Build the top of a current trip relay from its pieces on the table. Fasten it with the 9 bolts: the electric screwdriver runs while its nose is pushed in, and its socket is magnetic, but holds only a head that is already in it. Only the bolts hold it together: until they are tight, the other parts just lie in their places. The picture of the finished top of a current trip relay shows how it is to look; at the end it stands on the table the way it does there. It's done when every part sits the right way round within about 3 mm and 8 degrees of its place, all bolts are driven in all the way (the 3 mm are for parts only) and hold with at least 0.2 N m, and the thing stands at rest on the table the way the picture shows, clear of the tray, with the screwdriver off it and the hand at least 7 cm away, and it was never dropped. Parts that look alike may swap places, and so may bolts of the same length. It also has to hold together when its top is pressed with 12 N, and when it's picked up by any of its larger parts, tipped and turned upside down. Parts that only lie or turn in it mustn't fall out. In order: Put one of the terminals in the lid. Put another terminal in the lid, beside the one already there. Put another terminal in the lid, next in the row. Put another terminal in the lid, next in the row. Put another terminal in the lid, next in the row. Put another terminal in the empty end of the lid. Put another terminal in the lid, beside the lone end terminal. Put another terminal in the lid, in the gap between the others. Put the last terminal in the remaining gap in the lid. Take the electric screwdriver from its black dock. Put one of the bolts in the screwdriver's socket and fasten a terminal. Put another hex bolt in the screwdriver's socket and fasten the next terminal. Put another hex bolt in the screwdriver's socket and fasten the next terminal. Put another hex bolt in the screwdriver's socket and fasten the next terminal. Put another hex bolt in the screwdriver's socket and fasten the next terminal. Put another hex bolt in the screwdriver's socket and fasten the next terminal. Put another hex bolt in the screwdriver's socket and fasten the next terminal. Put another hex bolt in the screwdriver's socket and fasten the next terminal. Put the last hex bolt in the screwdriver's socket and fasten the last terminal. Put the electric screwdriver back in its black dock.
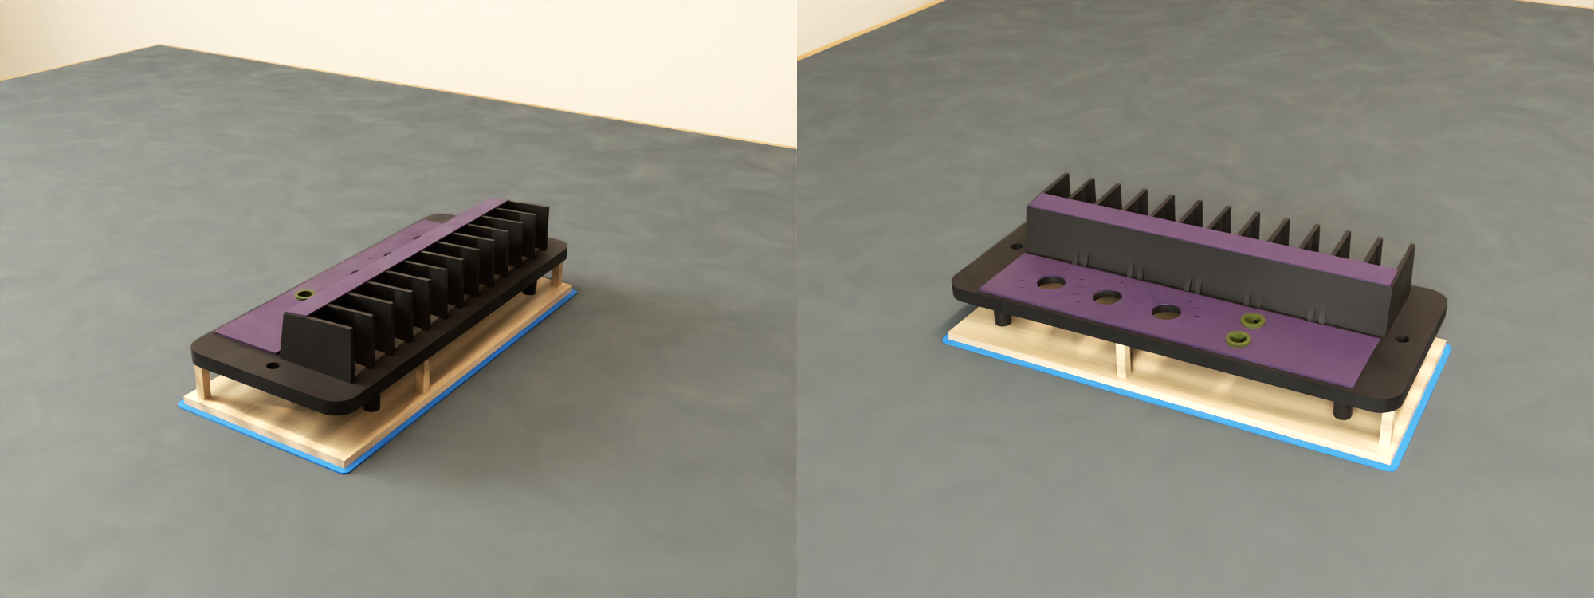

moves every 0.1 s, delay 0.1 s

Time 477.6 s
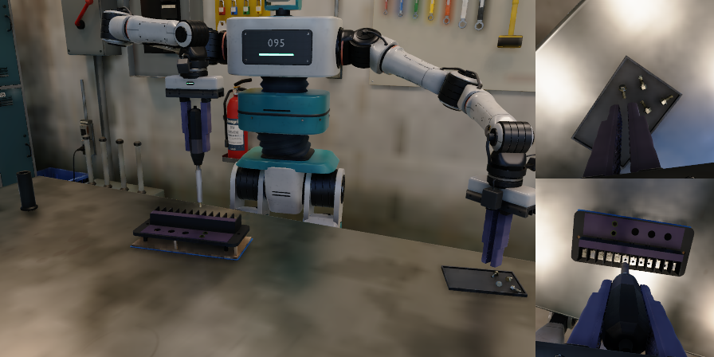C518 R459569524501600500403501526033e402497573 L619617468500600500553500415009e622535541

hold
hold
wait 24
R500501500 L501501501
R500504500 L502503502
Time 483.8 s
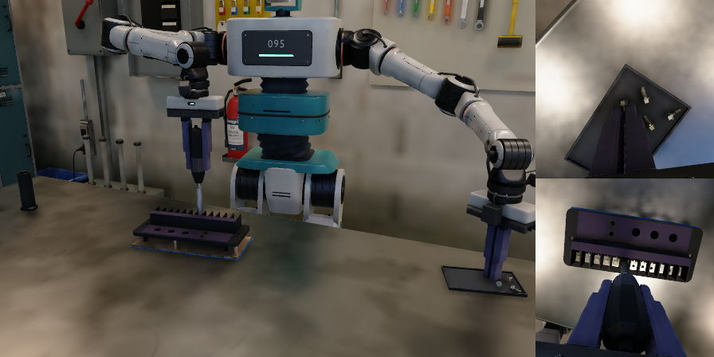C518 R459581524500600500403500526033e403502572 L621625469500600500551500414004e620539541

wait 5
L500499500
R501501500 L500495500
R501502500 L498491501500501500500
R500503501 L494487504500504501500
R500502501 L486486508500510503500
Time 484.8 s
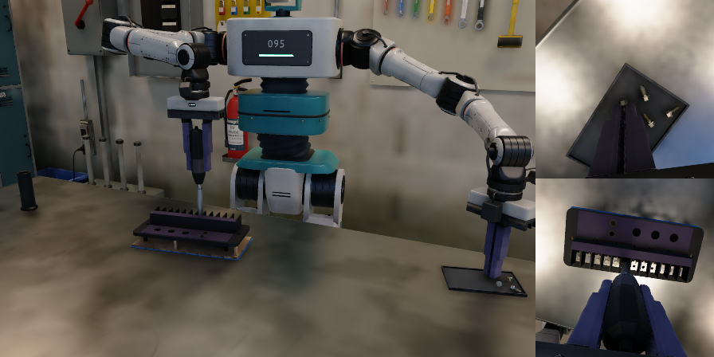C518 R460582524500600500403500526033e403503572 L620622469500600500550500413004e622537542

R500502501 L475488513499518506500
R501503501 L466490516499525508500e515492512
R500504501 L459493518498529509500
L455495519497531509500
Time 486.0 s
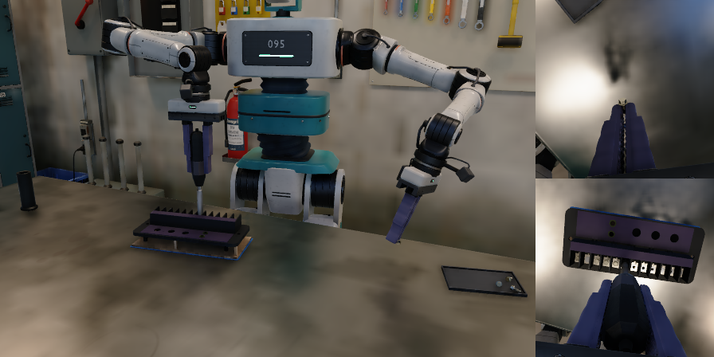C518 R460583524500600499403500526033e403503572 L567613493464593500433474430004e633535553

R500504501 L453495519487529509500
R500504501 L453496519486529509500
L454496520486528510500
L455496521485528510500
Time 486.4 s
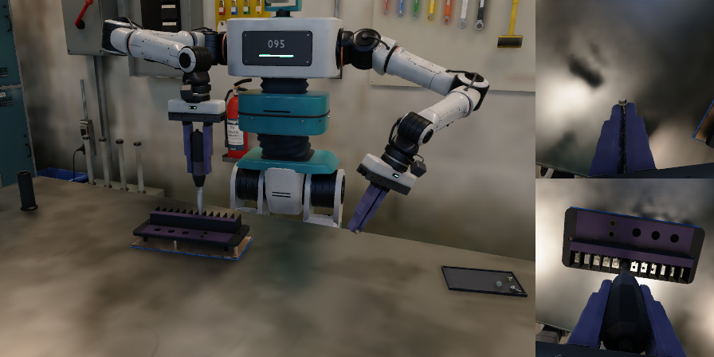C518 R460583524500600499403500526033e403503572 L546611502451587501416453473004e631539553

R500504501 L456495520483527510500
L457495520482526510500
L456494520481526510500
L455494520480525510500
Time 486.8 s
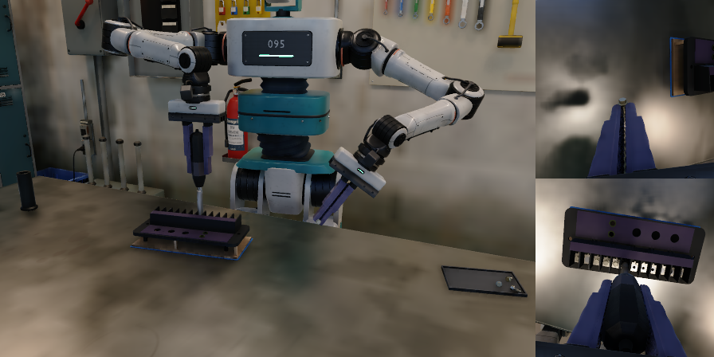C518 R460583524500600499403500526033e403503572 L526608511439579502423440522004e627545552

L456495520479524510500
R499504502 L456496521478523510500
L456496521477522509500
L456494520477522509500e482514495
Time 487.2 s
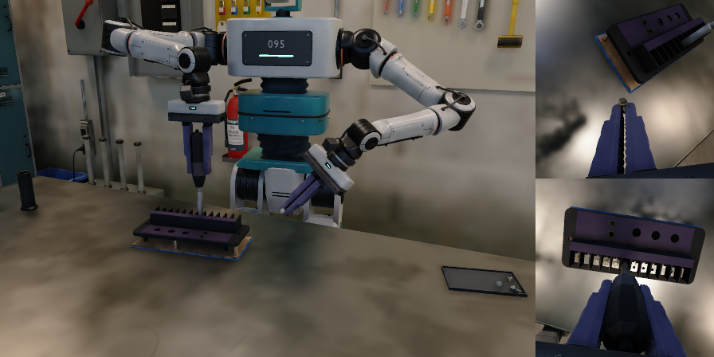C518 R459583524500600499403500526033e402503572 L506606520429570502449446567004e621552551

L457494519476521510500
R500504501 L459494519476520510500
L462495520478518509500
R500504502 L468495516481514507500
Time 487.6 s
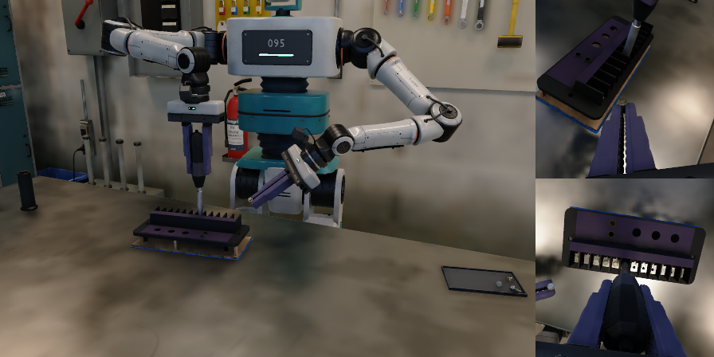C518 R459584524500600499403500526033e402503572 L487604529420560503482471594004e612559549

L478497511487509505500
L487498507493505503500
L495499503497502502500
R500503501
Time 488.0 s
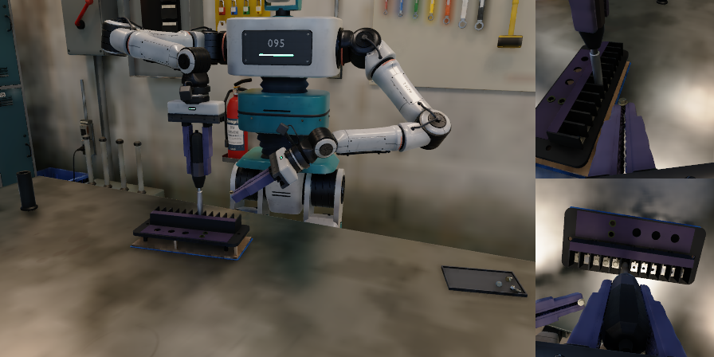C518 R459584524500600499403501526033e402503572 L479602533416554503495488599004e608562549

hold
hold
hold
hold
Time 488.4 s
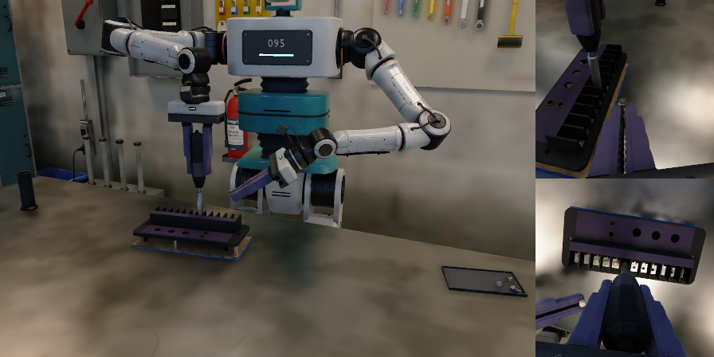C518 R459584524500600499403500526033e403503572 L479602534416554503495488599004e608562549

hold
hold
R499504501
hold
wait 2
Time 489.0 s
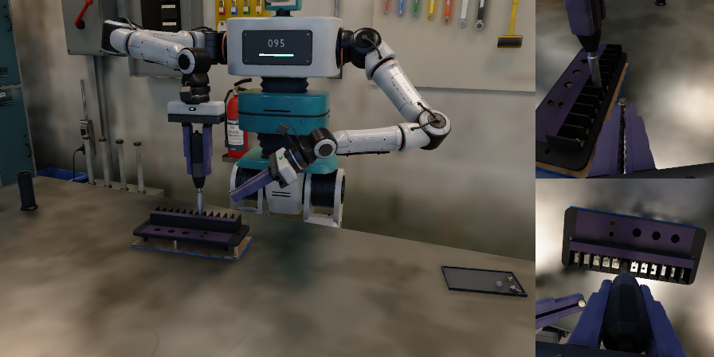C518 R459584524500600499403500525033e402503572 L479602534416554503495488599004e609562549

hold
hold
hold
hold
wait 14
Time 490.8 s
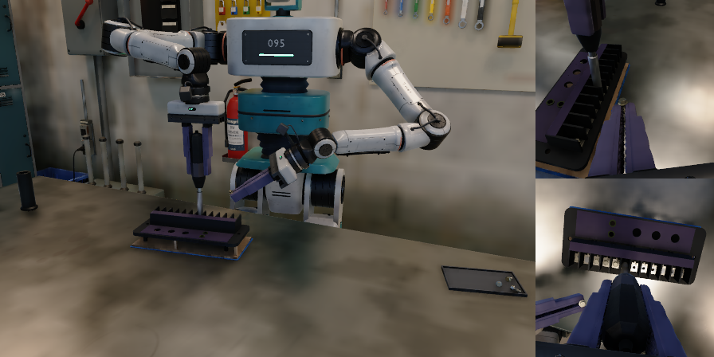C518 R459584524500600499403501526033e402503572 L479602534416554503495488599004e609562549

hold
hold
hold
hold
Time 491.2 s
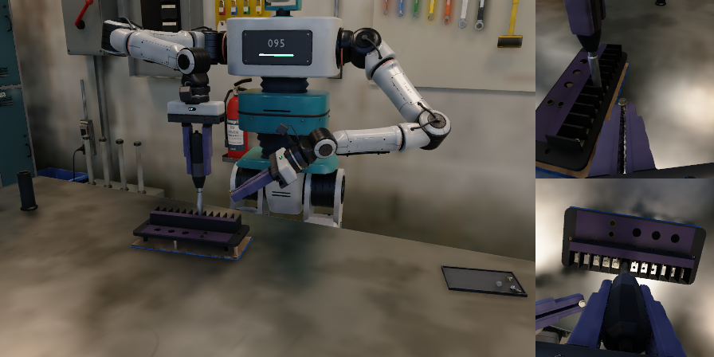C518 R459584524500600499403501526033e402503572 L479602534416554503495488599004e609562549

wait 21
R500502501
R500501501
R500496500
R500490500
R501480500
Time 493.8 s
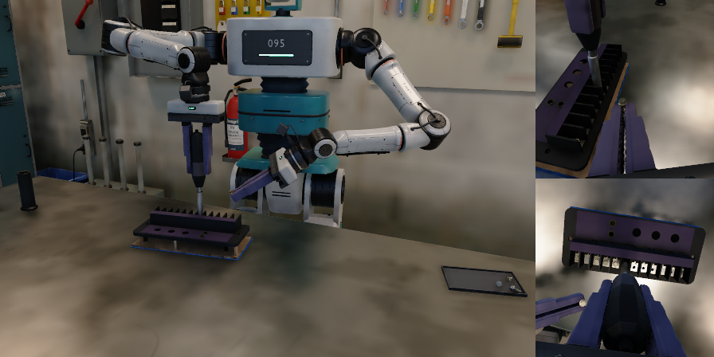C518 R459583524500600499403500526033e402503572 L479603533416554503495488599004e609562549

R501472500
R502469500501503498500 L500500500
R502470502502507496500
R504471505504513492500
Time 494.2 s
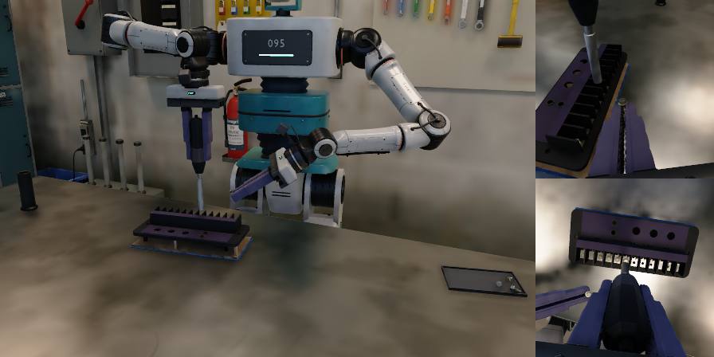C518 R460571524503600501404502529033e402498574 L479603533416554503495488599004e608562549

R506472507507519488500
R507474508509522486500
R508478508510522486500
R507487507509518489500
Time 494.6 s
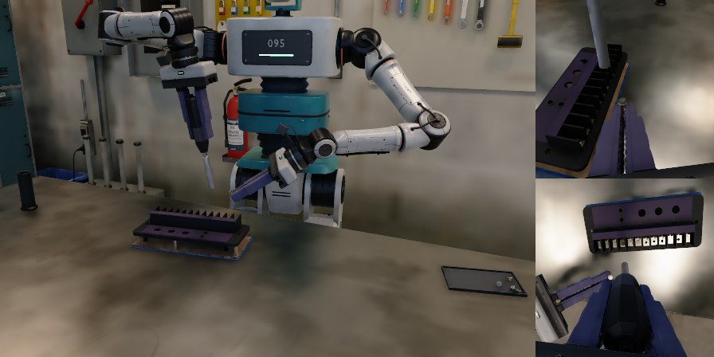C518 R463559527522597508419514556033e398498578 L479603533416554503495488599004e608562549

R507496506506512493500
R506502504503507496500
R504505502
R502504501
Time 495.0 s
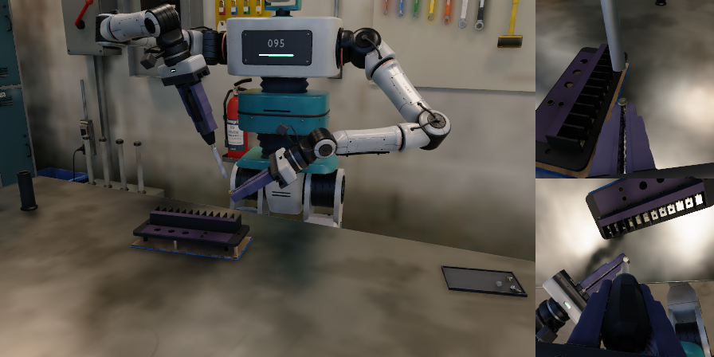C518 R465558529534593511431516570033e396500580 L479603533416554503495488599004e608562549

hold
hold
hold
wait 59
R500502500
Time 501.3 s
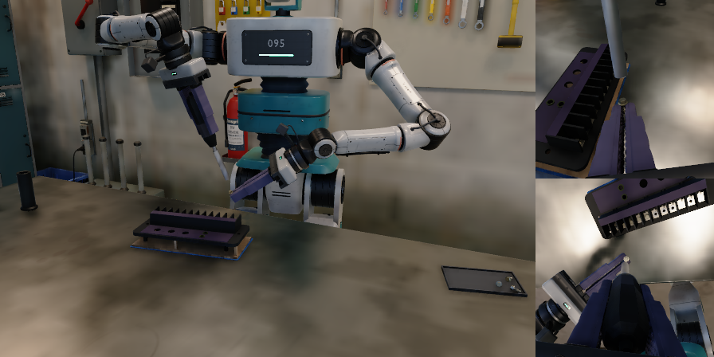C518 R466559529534594512431516570033e396500580 L479603533416554503495488599004e608562549

R500505500
R499509500501500499500
R499512499e499503500
R500511499
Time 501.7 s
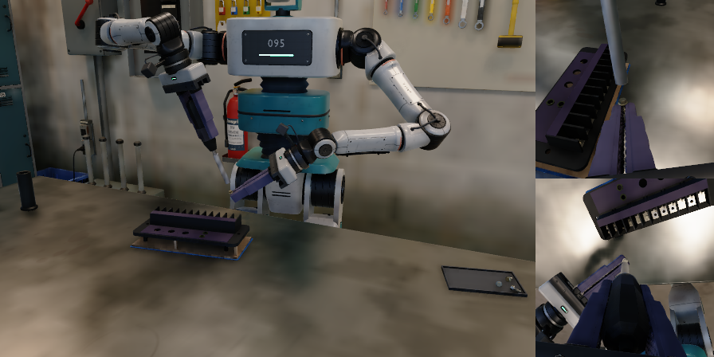C518 R466563529534593512431516570033e396502580 L479602533416554503495488599004e608561549

R502508500
R503505501
R502503501 L500499500
R501502501
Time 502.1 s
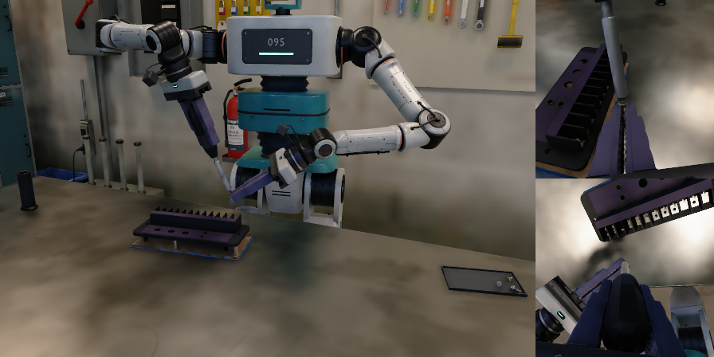C518 R466567529534593512431516570033e396503579 L479603533416554503495488599004e608561549

R501501500
hold
R501499500
hold
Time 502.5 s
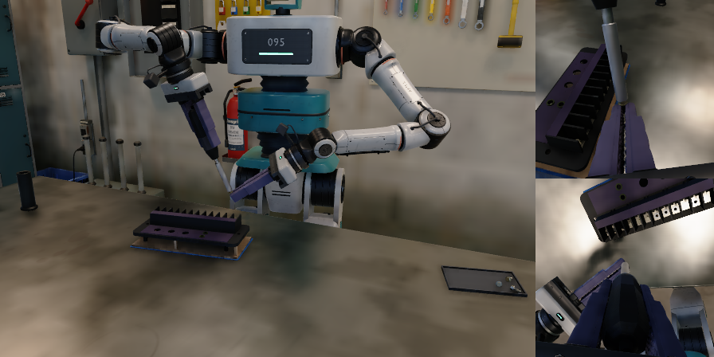C518 R467567529534593512431516570033e396503579 L479602533416554503495488599004e608561549

R500500501
R499500501
R499500501
R499500500
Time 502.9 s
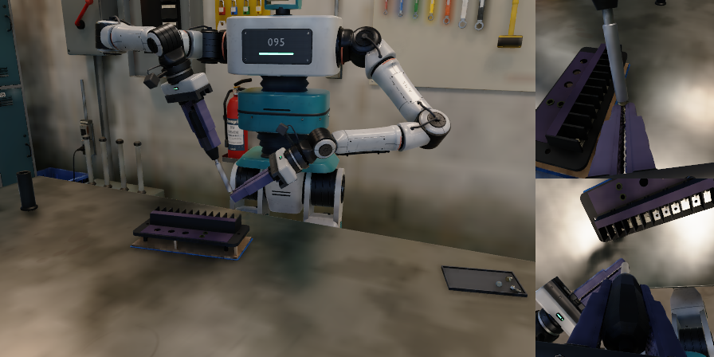C518 R467568529535593512431517570033e396503579 L479603534416554503495488599004e608561549

R500500499
R501500499
R502500499
R502499501
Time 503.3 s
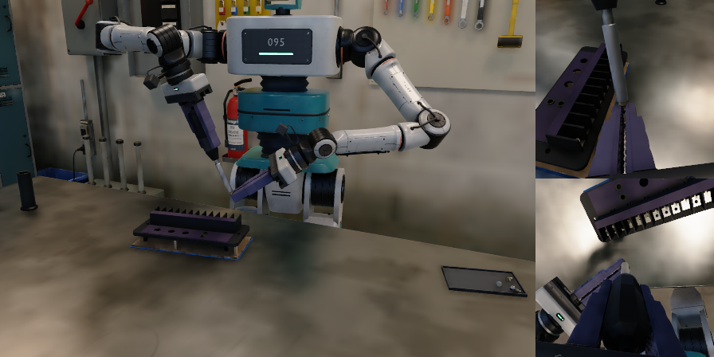C518 R467568529534593513431516570033e396503579 L479603533416555503495488599004e608561549

R501500502
R500500502
R499501501
hold
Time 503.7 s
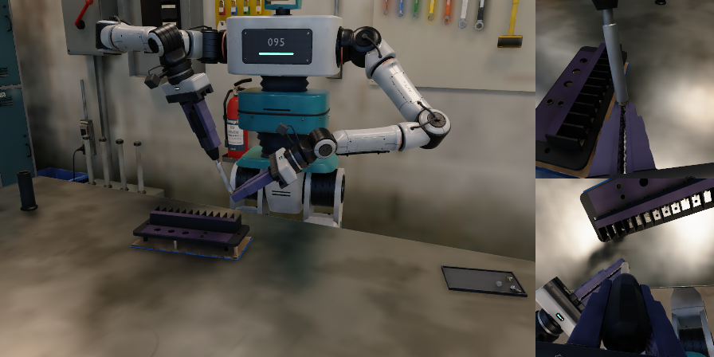C518 R467568530534593512431517570033e396503579 L479603534416555503495488599004e608561549

R500501500500499500500
R501501501496488499500
R501502501491475497500
R500502501488468496500
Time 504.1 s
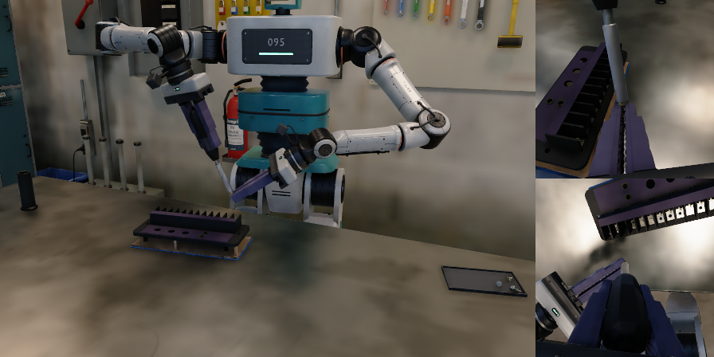C518 R467568530534593512419523554033e396504579 L479603533416555503495488599004e608561549

R500502501488466495500
R500501501488466496500
R500501501488467496500
R500502501488467495500
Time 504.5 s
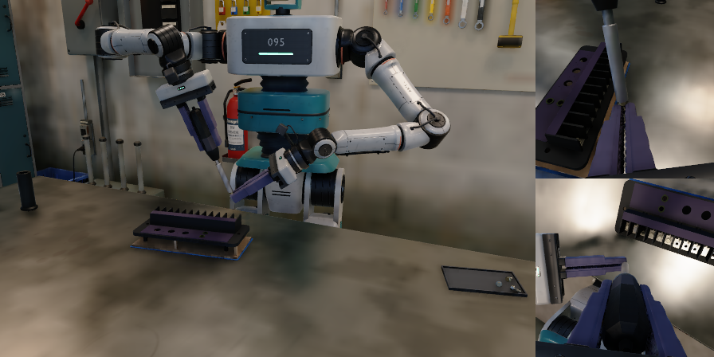C518 R467568530534593512406534502033e395507579 L479603533416555503495488599004e608561549

R500502501488467495500
R500500500492478497500
R501500500497492499500
L500499500500500500500
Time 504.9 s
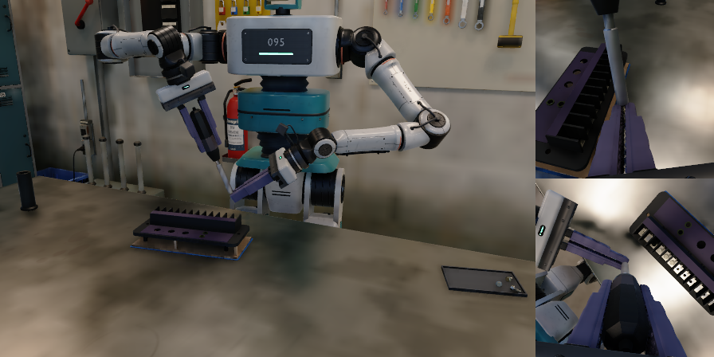C518 R467569530534593512412536468033e395509579 L479603533416555503495488599004e608561549

hold
hold
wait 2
L499500500500500501514
L499500500500500501508
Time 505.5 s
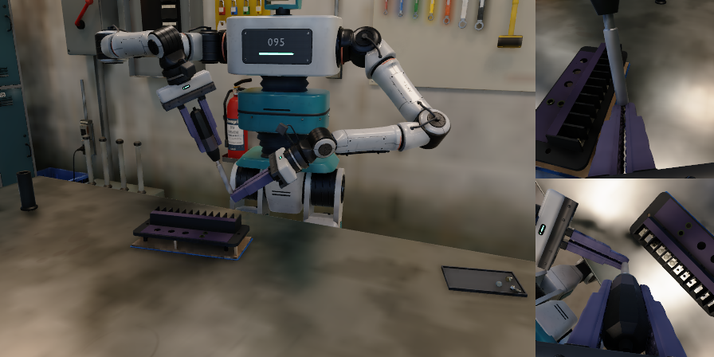C518 R467569530534593512412536468033e395509579 L479603533416555503495488599004e608561549

L500500501500500500500
hold
R499498500 L502500500
R498495499 L505499500
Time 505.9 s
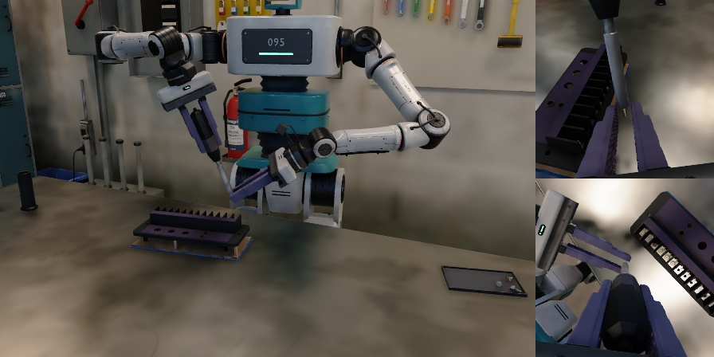C518 R467569530534593512413537468033e395509579 L478602533416554503495488599013e608561549

R497493499500501501500 L510497498500500499497
R494490498501504503500 L519495495501499498500
R492490497501508506500e501487500 L527495492502499497500
R490493495500513509500 L535497486503498495500
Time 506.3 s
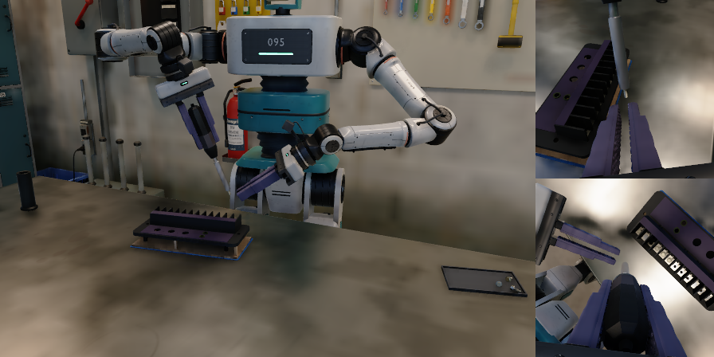C518 R464566529531595511409532474033e395506579 L487601531418557503494486599010e615557550

R488496494500518512500 L541499480504497492500e523475498
R487497494500521514500 L544503479504497491500
R487499494500523515500 L545506478504497491500
R488500494499522513500 L545505477505496490500
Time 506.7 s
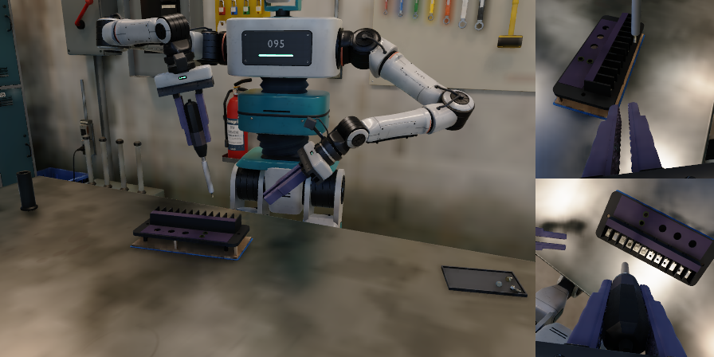C518 R459565526513599504401512505033e398500578 L506601522426567502487482597010e625546550

R489502495498518511500 L545504477505495490500
R492505497498513508500 L545505478504495490500
R496507498499507504500 L545506477504496490500
R498506499499503501500 L546505477504496490500
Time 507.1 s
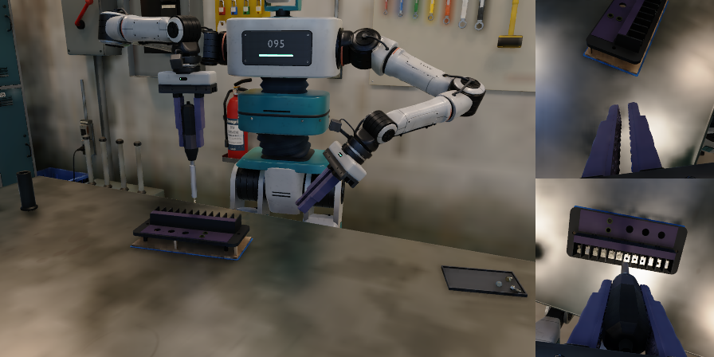C518 R455568525501600500403501525033e400498576 L526603512436577502477478595010e630539552

R499504500 L547504477503495490500
R500501501500500500500 L546503477503495490500
L545504478503495490500
L544505478503494490500
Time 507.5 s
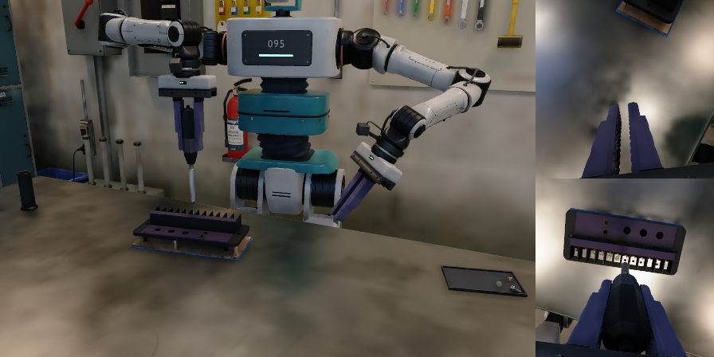C518 R455569525501600500403501526033e399499576 L547605502448586502466477591010e633534553

L545506478503494490500
L546506478502494490500
L547505478502494490500
L548505478502494490500
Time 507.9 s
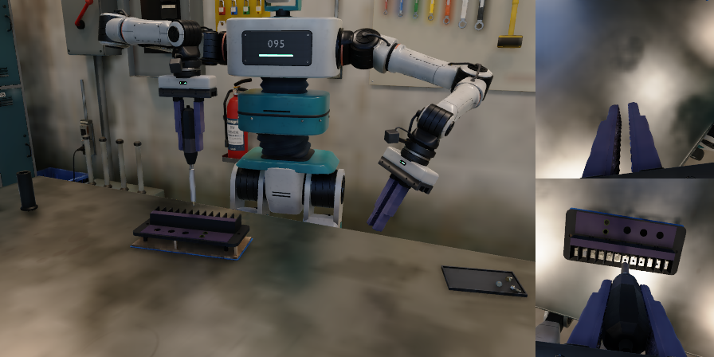C518 R455569525501600500403501526033e399499576 L568607492461592502454479587010e634532553

L548504478502495490500
L547504478501495490500
L546504477501494490500e494496491
L546504477501493489500
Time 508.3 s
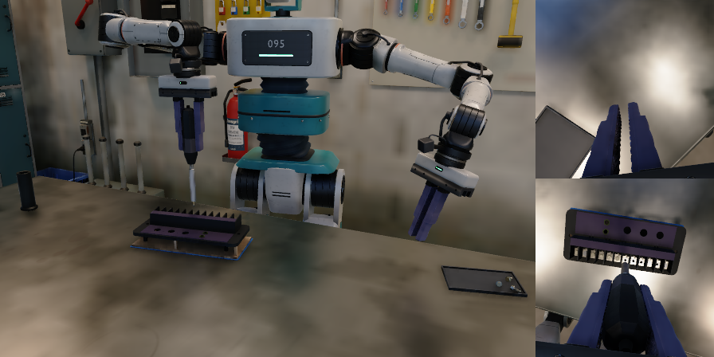C518 R455569525501600500403501526033e399499576 L589609482475597502444484582010e632531550

L546502476501494489500
L547502476500494490500
L546502477500494490500
L544504479500494490500
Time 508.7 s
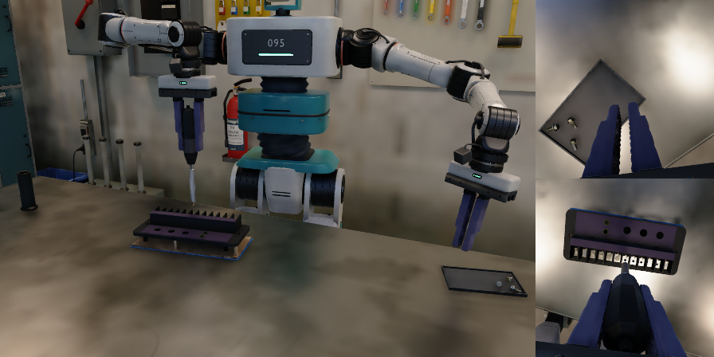C518 R455569525501600500403501526033e399499576 L610610471490599501435492576010e627531544

L539506481499495491500
L529510486499496493500
L519512490499497495500
L510511494
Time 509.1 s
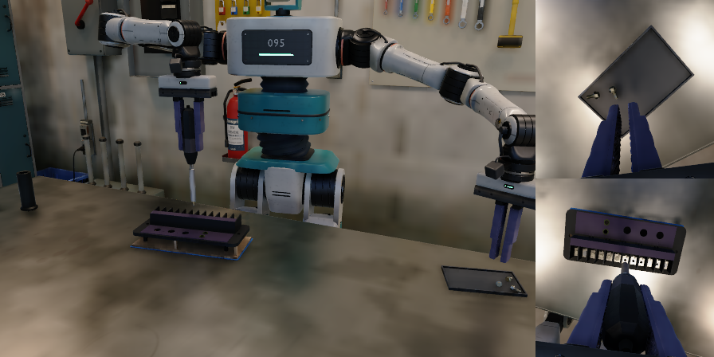C518 R455569525501600500403501526033e399499576 L623614465499600501430499571010e620532538

L503508497
L500505500
L500502500
hold
